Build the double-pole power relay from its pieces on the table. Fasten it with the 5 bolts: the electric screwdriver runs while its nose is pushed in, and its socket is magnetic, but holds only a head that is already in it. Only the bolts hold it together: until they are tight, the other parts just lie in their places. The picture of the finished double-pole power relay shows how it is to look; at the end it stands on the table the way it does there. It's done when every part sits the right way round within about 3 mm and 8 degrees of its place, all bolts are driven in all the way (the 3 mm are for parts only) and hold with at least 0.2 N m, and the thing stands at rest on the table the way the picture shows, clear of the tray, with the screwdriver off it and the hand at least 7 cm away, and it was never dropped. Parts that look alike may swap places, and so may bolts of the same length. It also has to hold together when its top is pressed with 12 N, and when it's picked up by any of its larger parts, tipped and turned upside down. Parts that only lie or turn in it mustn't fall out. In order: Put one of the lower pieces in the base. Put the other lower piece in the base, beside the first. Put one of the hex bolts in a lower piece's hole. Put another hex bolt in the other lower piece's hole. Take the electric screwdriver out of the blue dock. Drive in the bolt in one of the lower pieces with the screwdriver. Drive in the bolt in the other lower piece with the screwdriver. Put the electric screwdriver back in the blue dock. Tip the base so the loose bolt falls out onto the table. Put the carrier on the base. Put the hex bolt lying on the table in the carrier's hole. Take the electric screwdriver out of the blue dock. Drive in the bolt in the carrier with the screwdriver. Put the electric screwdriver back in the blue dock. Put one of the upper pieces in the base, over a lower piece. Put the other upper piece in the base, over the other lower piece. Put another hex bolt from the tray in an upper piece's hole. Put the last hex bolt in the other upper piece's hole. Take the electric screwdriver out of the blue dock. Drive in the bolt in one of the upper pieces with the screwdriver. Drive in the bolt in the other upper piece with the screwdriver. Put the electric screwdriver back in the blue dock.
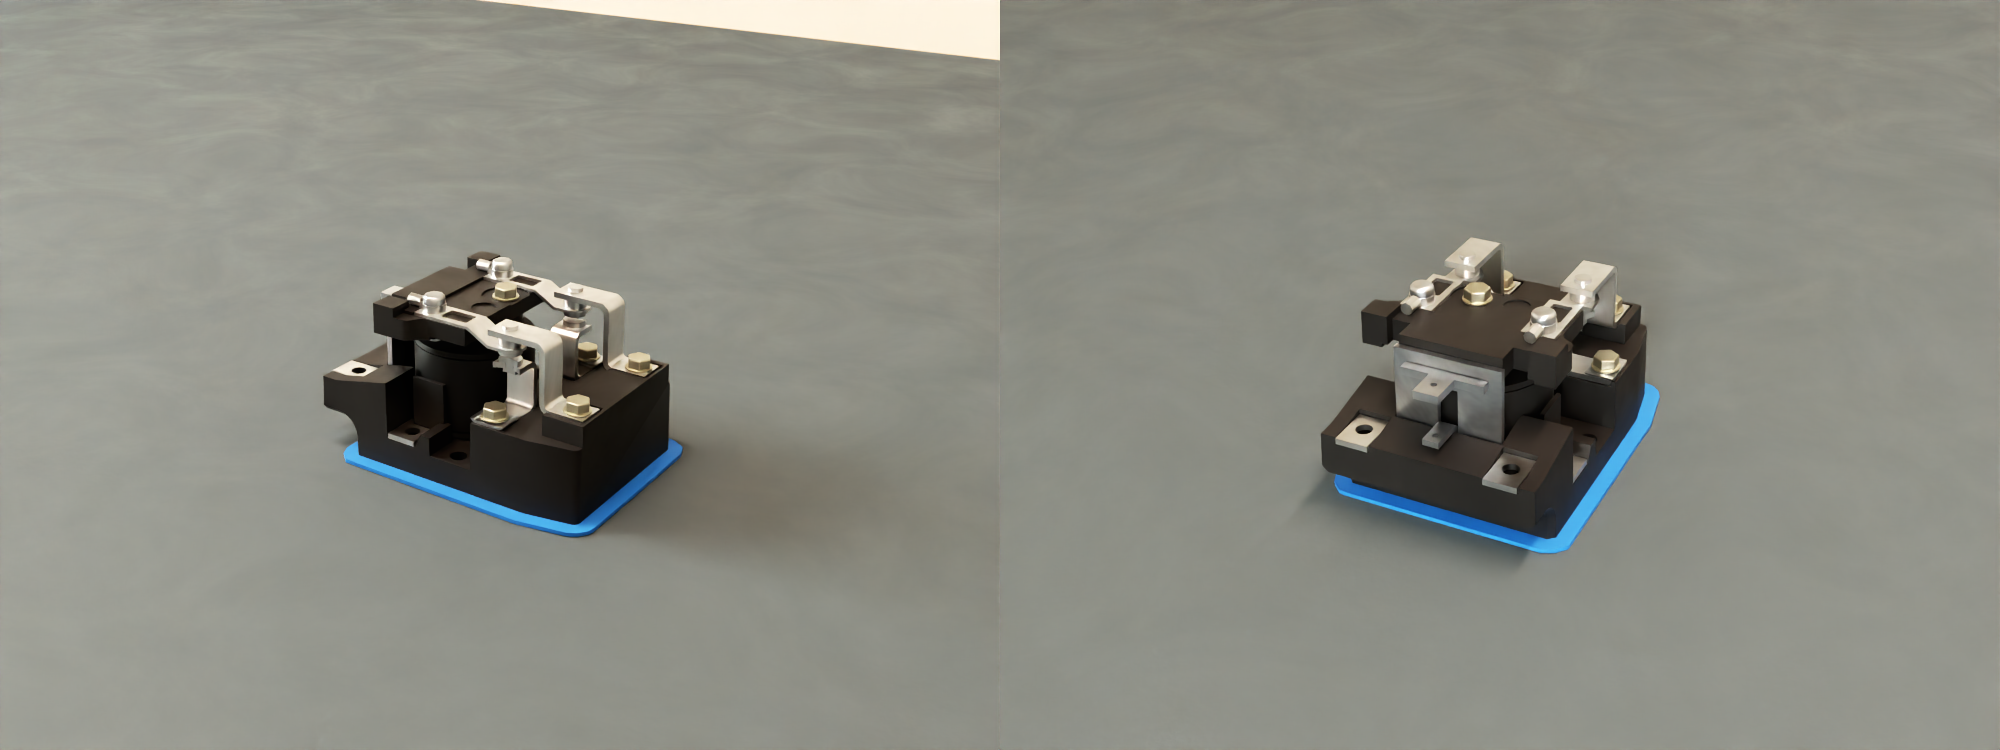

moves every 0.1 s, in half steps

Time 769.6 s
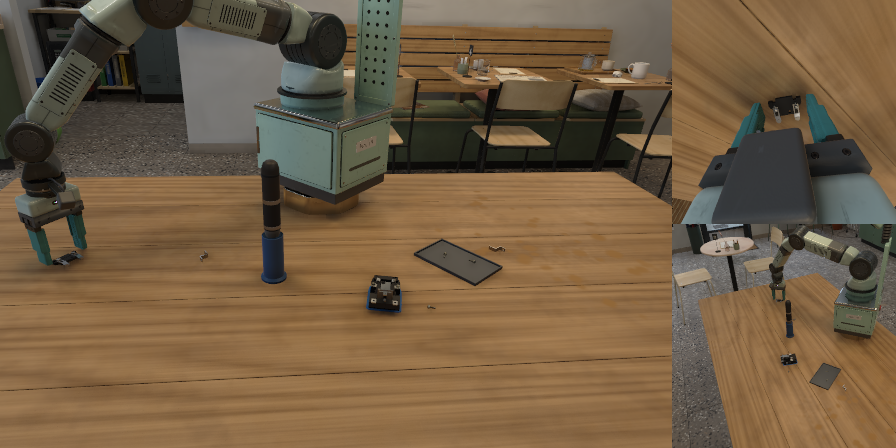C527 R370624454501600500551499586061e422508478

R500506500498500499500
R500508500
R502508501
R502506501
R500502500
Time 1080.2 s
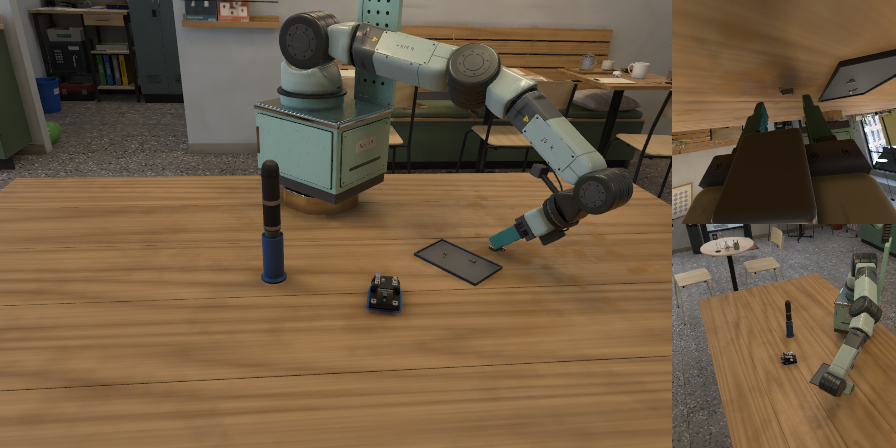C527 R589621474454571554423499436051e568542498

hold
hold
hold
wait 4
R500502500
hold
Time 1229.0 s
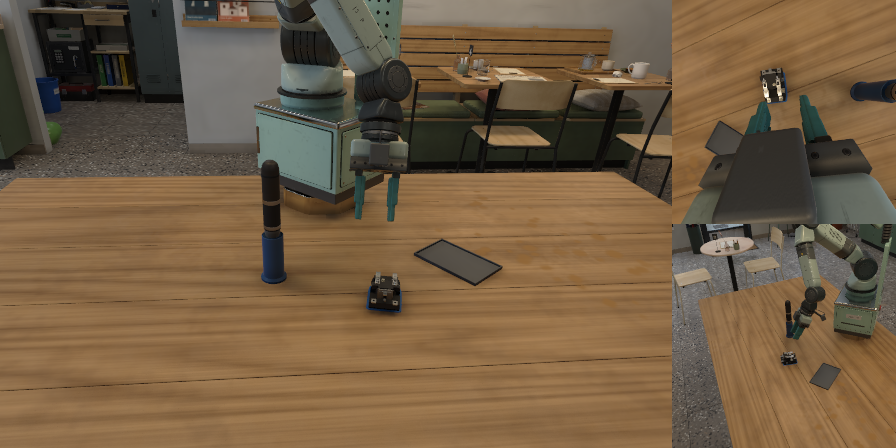C527 R516590437496590457400499508051e473474469

R440418501519494499500
R435424503519492499500
R432426499519492499500e457448586
R429428500519492499500
R426430505522492498500e421488564
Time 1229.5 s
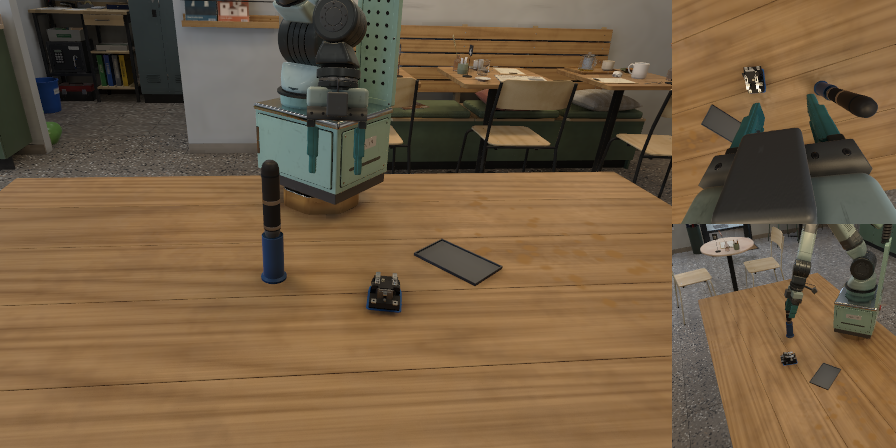C527 R500572437499596471400499502062e462456494

R421434511525492500500
R412444518528490499500
R408458522530488500500e422522535
R417492523529488502500
R437534520522492501500
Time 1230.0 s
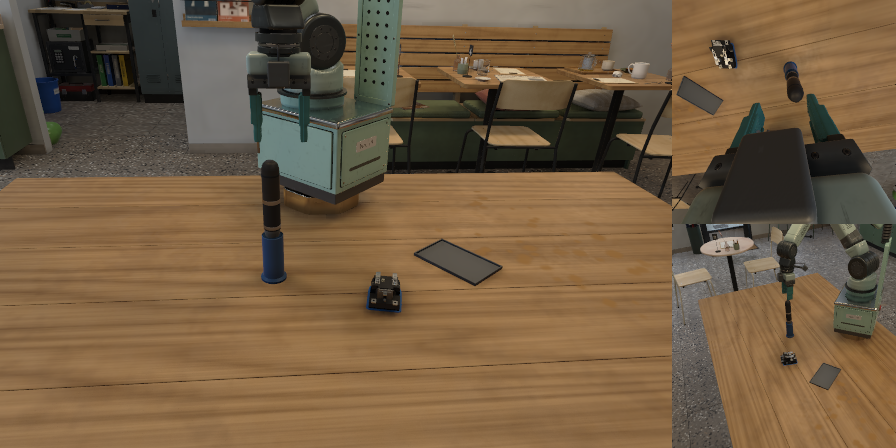C527 R478560441501600495400500492062e442459505

R461564513515496501500
R482576504
R496576500e485536457
R499570502
R498556504
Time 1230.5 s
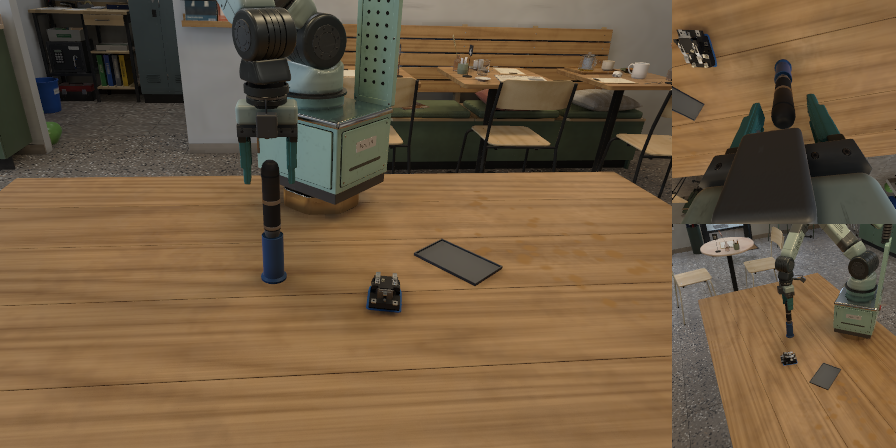C527 R473580443500600502400500491062e436469495

R499544502
R501530498
R503520499
R502514501
R500508500
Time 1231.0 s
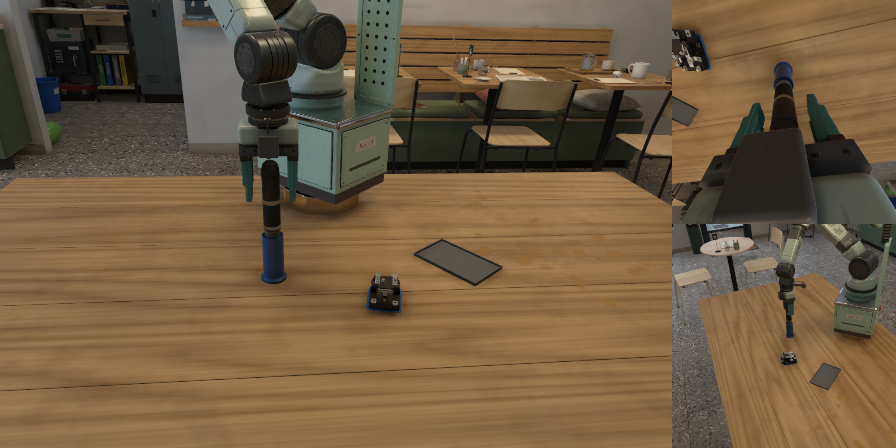C527 R473586443500600501400500491062e436472490

R500504500
hold
hold
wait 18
R500500500500500500460
R500500500500500500460
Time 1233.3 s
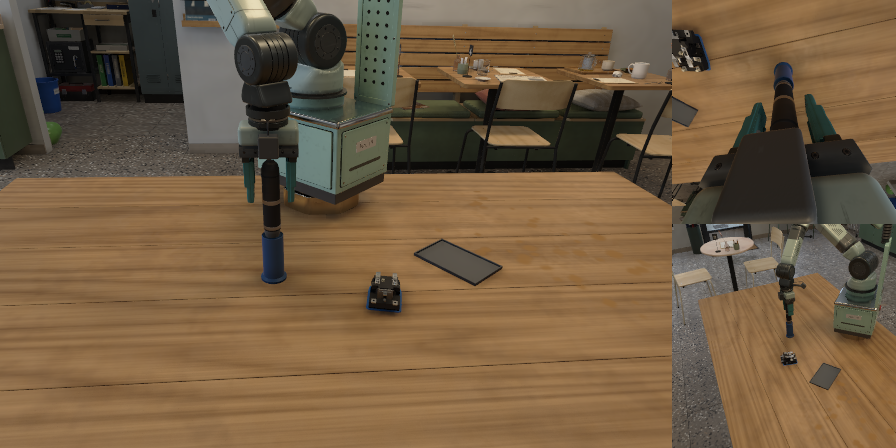C527 R473587443500600501400500491057e437473490

R500500500500500500460
R500500500500500500460
R500500500500500500469
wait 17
R500498500
R498490499
R498480499
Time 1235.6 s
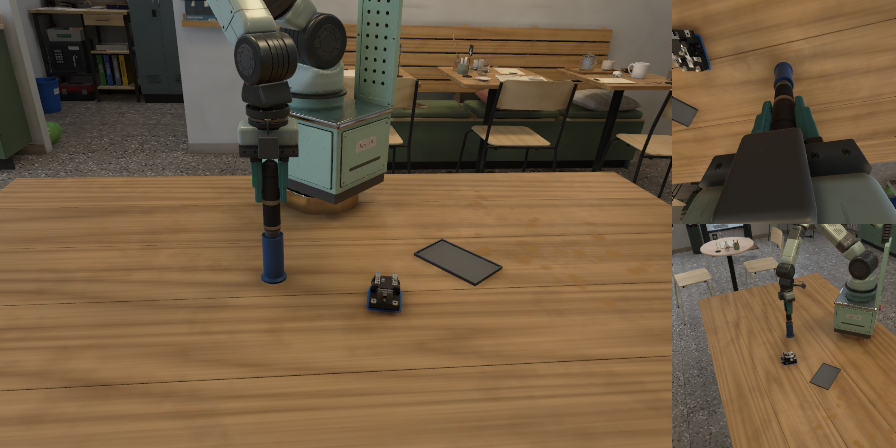C527 R473586443500600501400500491031e436472490

R501464498
R501450498e499480527
R501436498
R500424500
R501418498
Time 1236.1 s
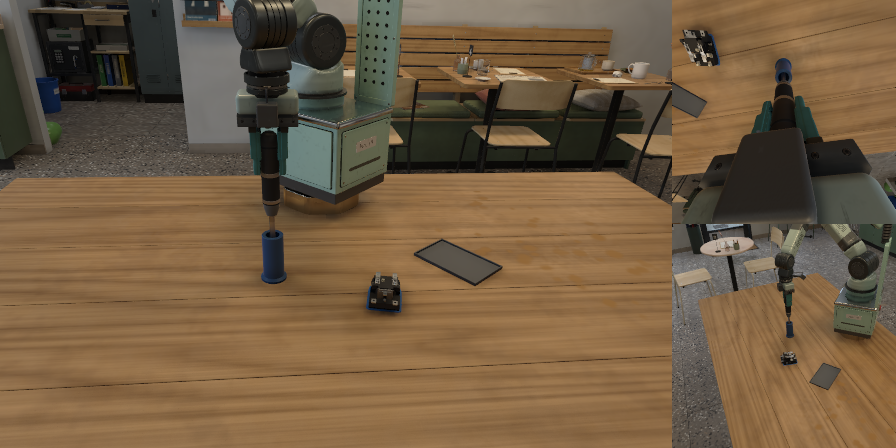C527 R473572443500600501400500491031e438466498

R509420496
R533434491e519478515
R559456489
R579484484
R594502483
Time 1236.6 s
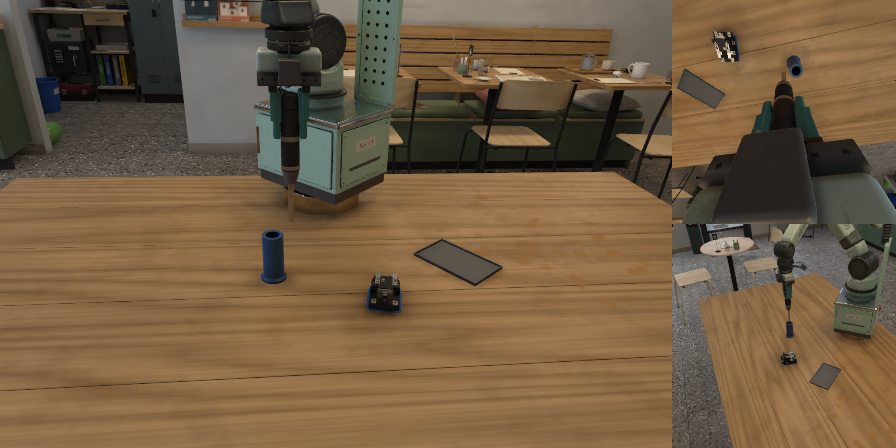C527 R484558440500600501400500491031e445460499

R598516483
R598522483498500499500e543518439
R596522482
R596524482
R594526483
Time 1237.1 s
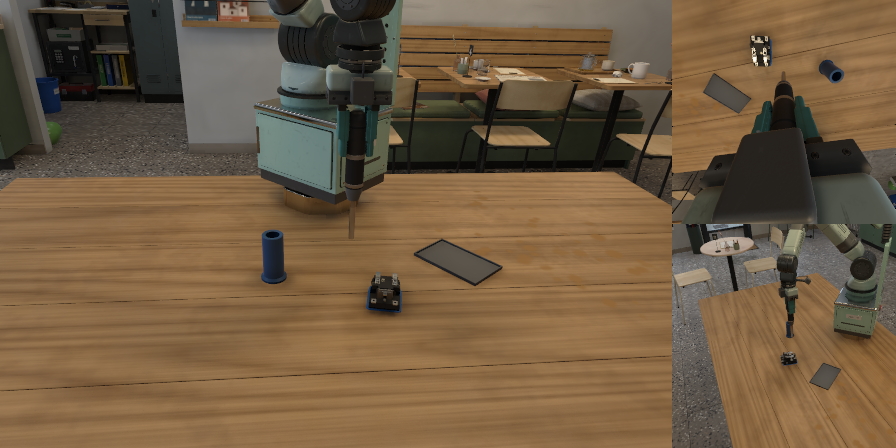C527 R510564436500600501400500491031e458465483

R585528483
R574528486e545530452
R559530489
R535528494
R518522496
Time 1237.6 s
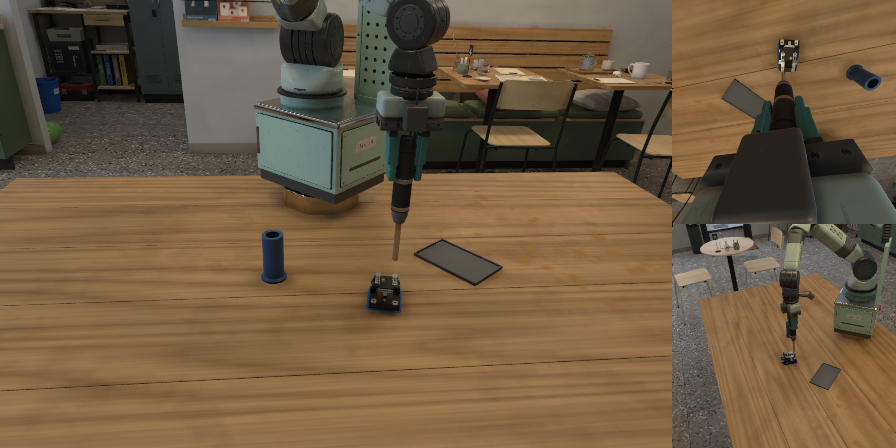C527 R527571433500600501400500491031e470472472

R504512497
hold
R500500500
R499500502
hold
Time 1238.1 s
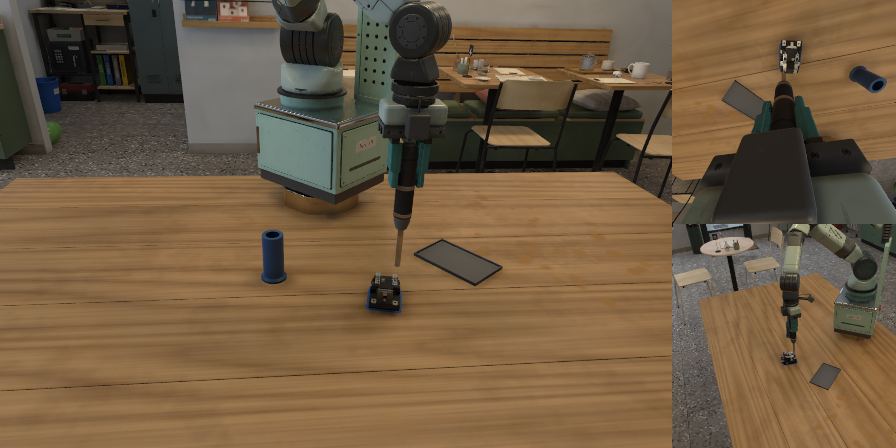C527 R529574433500600501400500491031e470473471

hold
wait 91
R500500500500498500500
R498504504500484500500
R497510510500470500500
R497512510500464500500
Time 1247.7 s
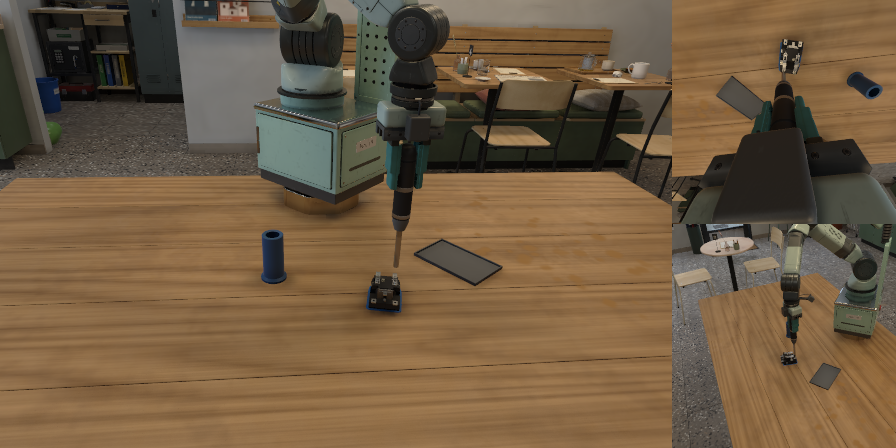C527 R528575434500600501402500479031e469474470

R500510504500464500500e487516491
R499510502500464500500
R498510499500464500500
R498508499500476500500
R500504500
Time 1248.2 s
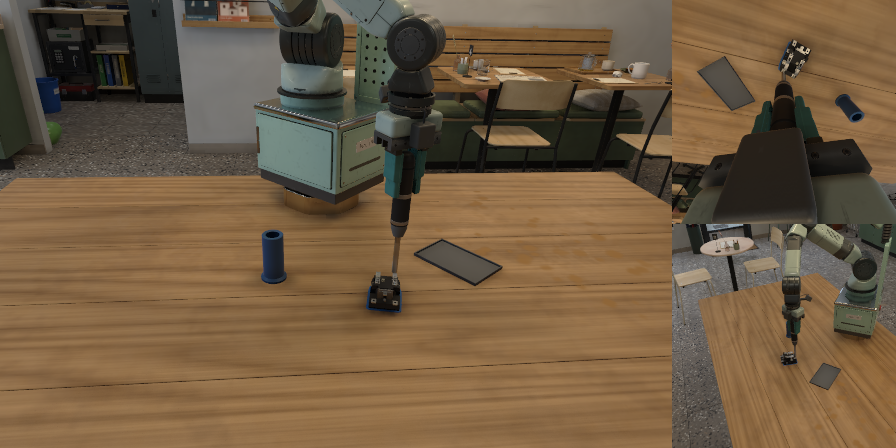C527 R528579434500600501413500451031e467478468

R502502501
hold
R500500500
hold
R500500500
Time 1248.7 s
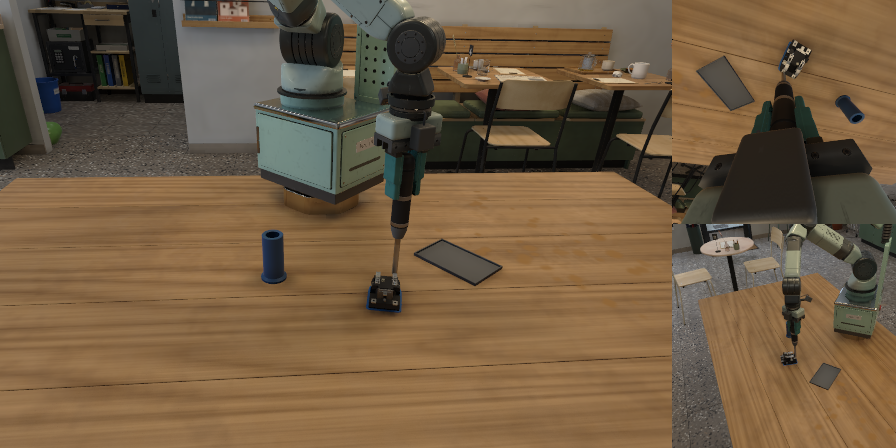C527 R528579434500600501413500450031e467478467

R501500498
hold
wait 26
R499500502
R499502502
hold
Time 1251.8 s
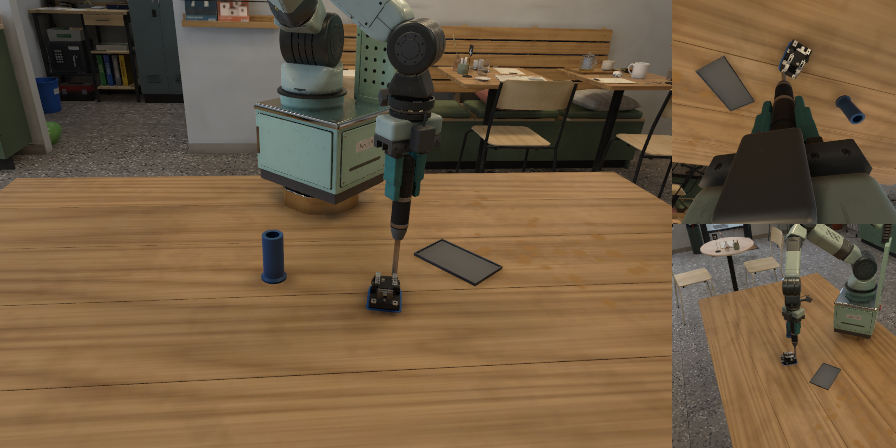C527 R528580434500600501413500450031e467478467

R500502500
hold
R500500500
R500500500
hold
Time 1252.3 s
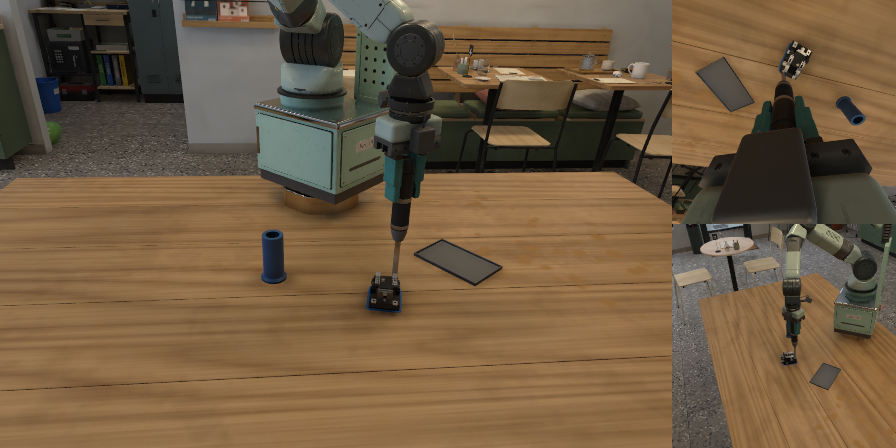C527 R528580434500600500413500450031e467478467

R500500500
R501500498
hold
hold
hold
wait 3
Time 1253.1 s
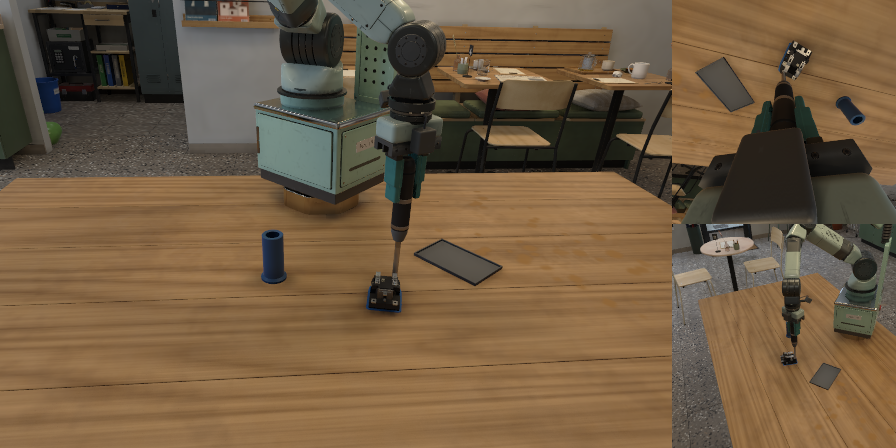C527 R528580434500600501413500450031e468479467

Re556450526
hold
hold
hold
hold
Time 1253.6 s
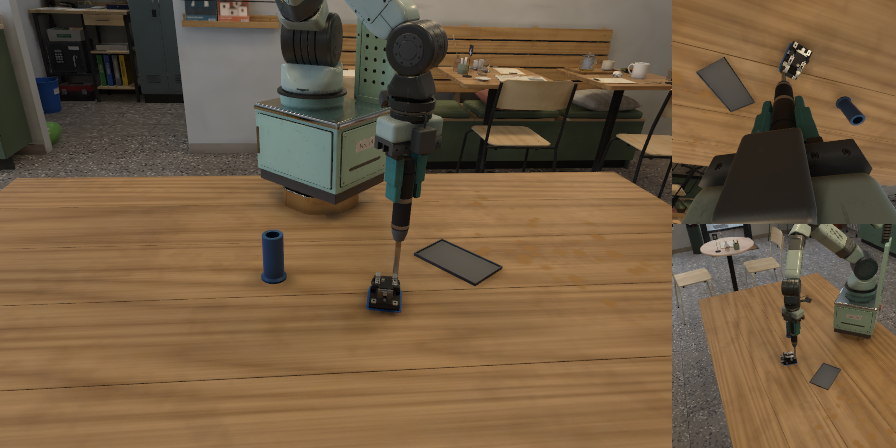C527 R528580434500600501413500450031e475472470

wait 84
R497500501
hold
hold
hold
hold
hold
hold
hold
hold
hold
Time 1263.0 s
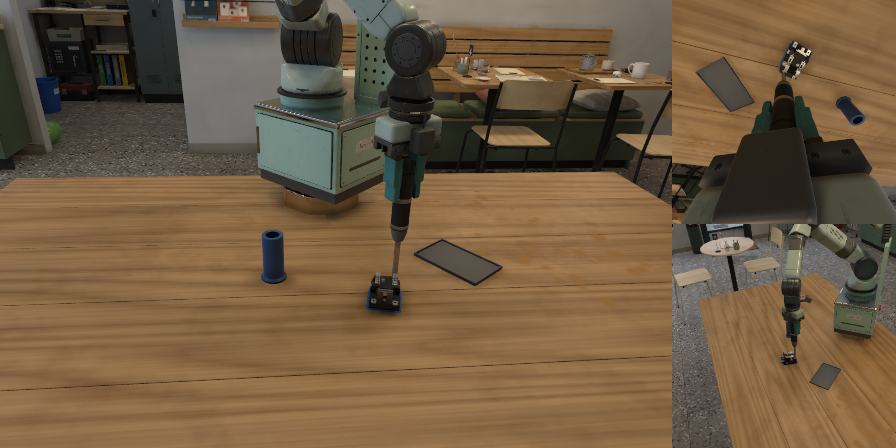C527 R528580434500600500413500450031e474472470

Re526482510
hold
hold
R499502502
R499506502
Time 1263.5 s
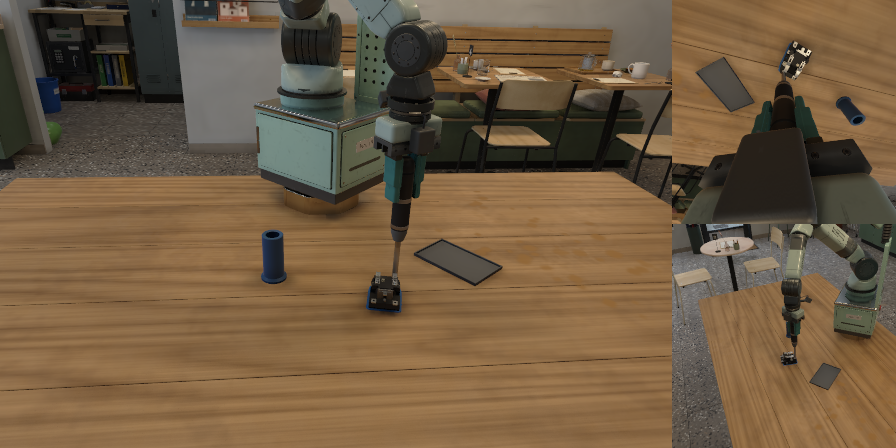C527 R528580434500600500413500450031e477470472

R500508500
hold
R498506499
R497508501
hold
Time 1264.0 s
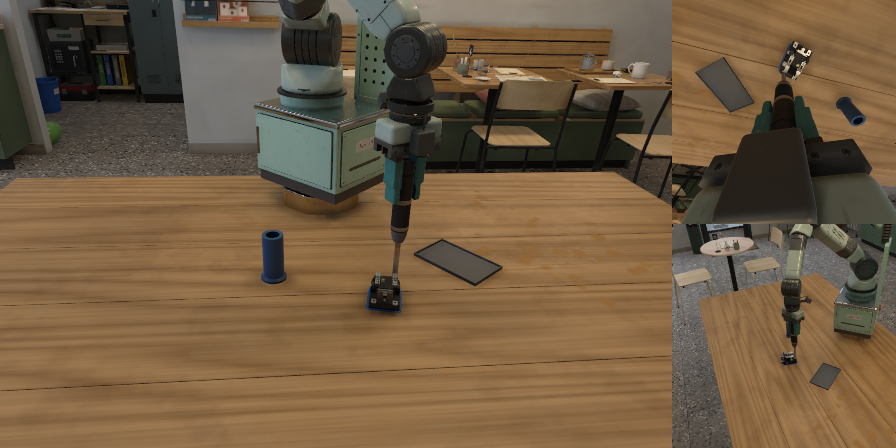C527 R528581434500600501413500450031e477470471

R499508502
hold
hold
R499508502
hold
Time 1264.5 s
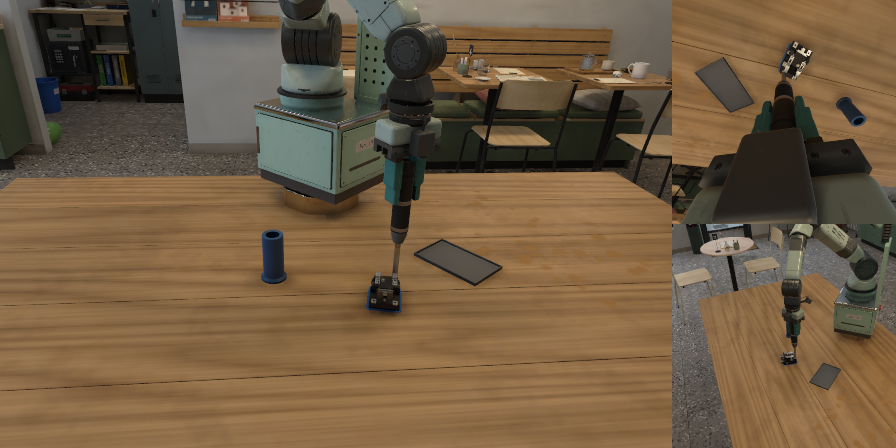C527 R528581434500600500413500450031e478470471

R499508502
R498508499
hold
R499508502
R499508502
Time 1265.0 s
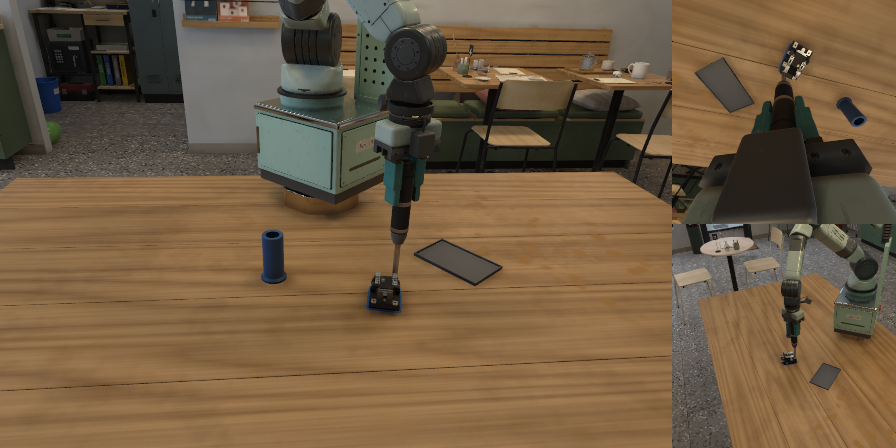C527 R528582434500600501413500450031e478471471

hold
R497508501
hold
R499510502
hold
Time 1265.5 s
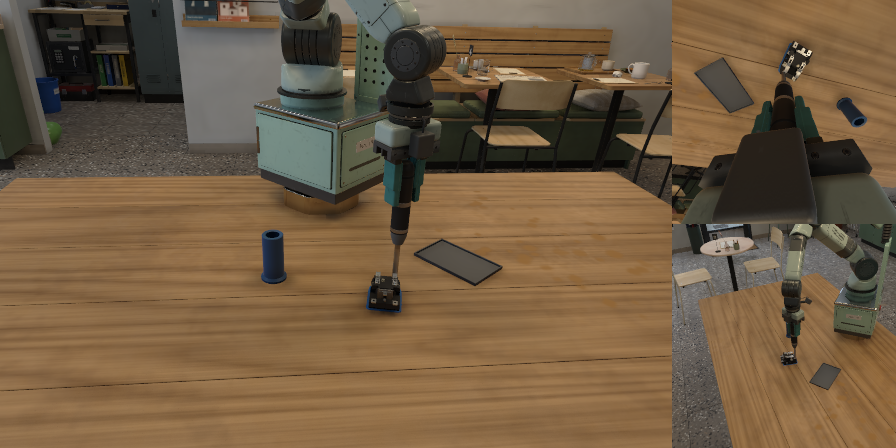C527 R528582434500600500413500450031e478471471

hold
hold
hold
hold
hold
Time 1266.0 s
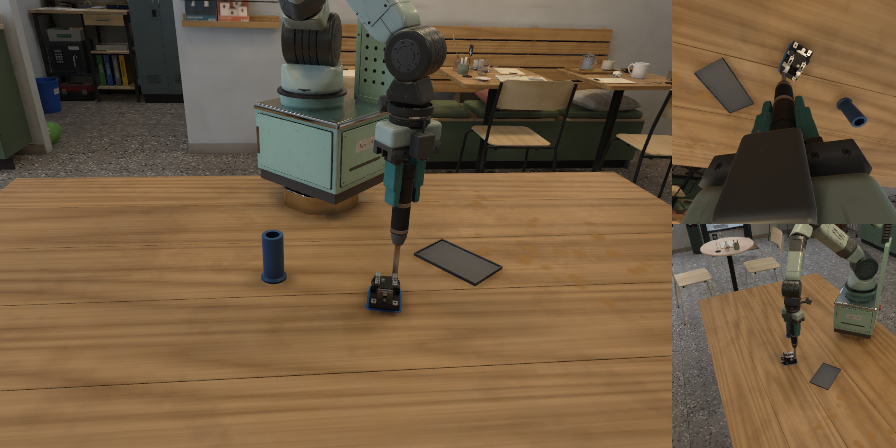C527 R528582434500600500413500450031e478471471

hold
R497508501
R498510499
hold
R499508502
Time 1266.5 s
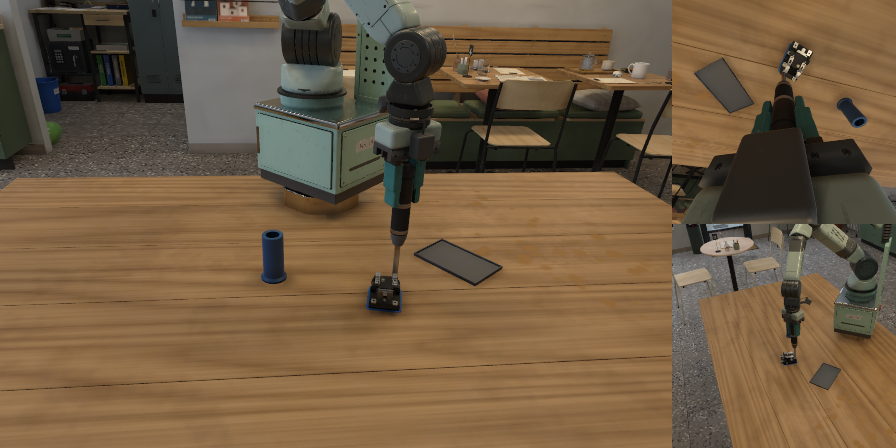C527 R528582434500600501413500450031e478471471

hold
hold
hold
hold
hold
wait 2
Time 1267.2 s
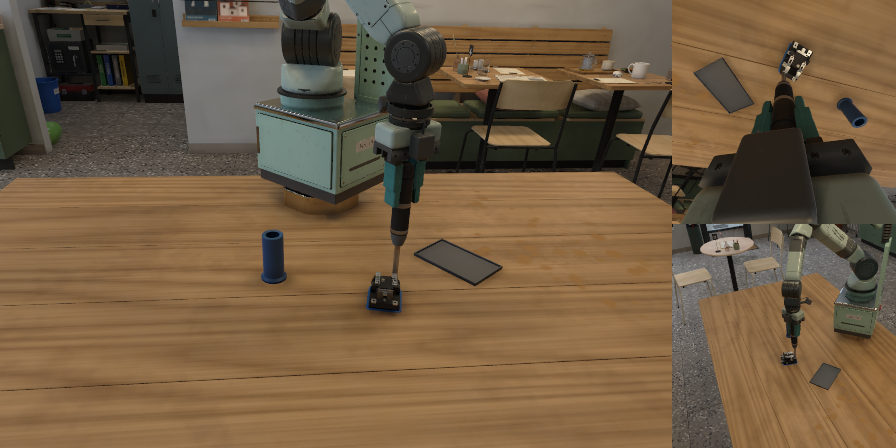C527 R528583434500600500413500450031e478471471

Re592460532
hold
R500510500
R498508499
hold
